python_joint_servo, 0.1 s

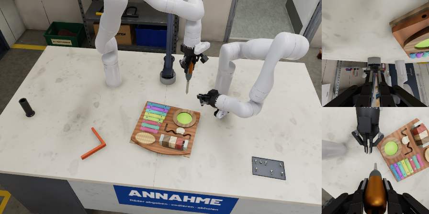R joints 41 33 -53 82 26 78 -46, 199 122 275, 0 1 -100, 76 -65 -1, 34. L joints -24 52 -19 122 -23 61 -17, 222 201 101, -63 -62 -47, 69 -72 3, 8. Camera 1191 88 1103, -65 -7 -75, -11 99 0
right.servo_j([0.720, 0.568, -0.927, 1.426, 0.456, 1.360, -0.795])
right.gripper.move(0.034)
left.servo_j([-0.415, 0.912, -0.331, 2.134, -0.397, 1.073, -0.297])
left.gripper.move(0.008)

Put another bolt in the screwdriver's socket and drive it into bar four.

right.servo_j([0.570, 0.534, -0.973, 1.509, 0.446, 1.326, -0.717])
right.gripper.move(0.000)
left.servo_j([-0.412, 0.846, -0.311, 2.030, -0.304, 1.139, -0.289])
left.gripper.move(0.010)
